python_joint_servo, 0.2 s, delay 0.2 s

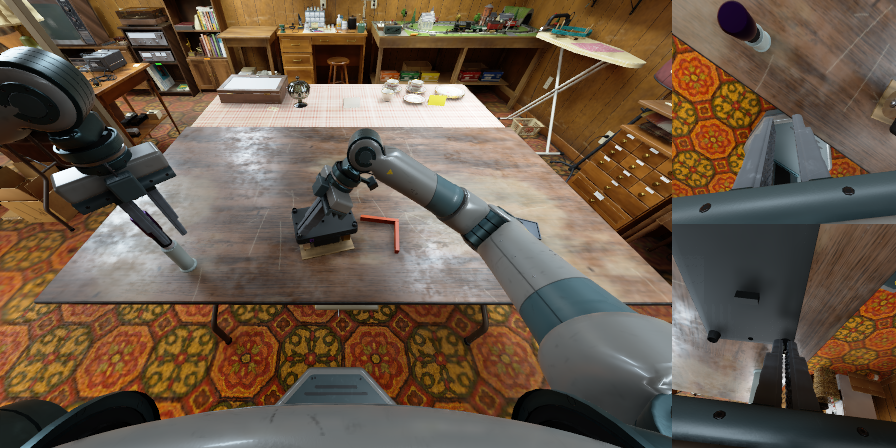R joints 60 19 -58 110 -98 86 159, 503 85 901, -13 56 -82, -98 -21 1, 5. L joints 110 68 -92 135 -73 96 -68, 407 331 1008, 0 0 -100, 70 -71 0, 22. Torso joints 644. Base. Head 0 50. Camera 132 1 1365, 64 0 -77, 0 -100 0
right.servo_j([1.050, 0.326, -1.009, 1.923, -1.714, 1.496, 2.768])
right.gripper.move(0.005)
left.servo_j([1.921, 1.192, -1.612, 2.360, -1.280, 1.680, -1.180])
left.gripper.move(0.022)
torso.move(0.644)
base.move(0.000, 0.000, 0.000)
head.move(-0.001, 0.871)

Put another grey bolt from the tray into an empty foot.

right.servo_j([1.047, 0.326, -1.011, 1.931, -1.719, 1.494, 2.774])
right.gripper.move(0.000)
base.move(0.000, 0.000, 0.001)
head.move(-0.001, 0.873)
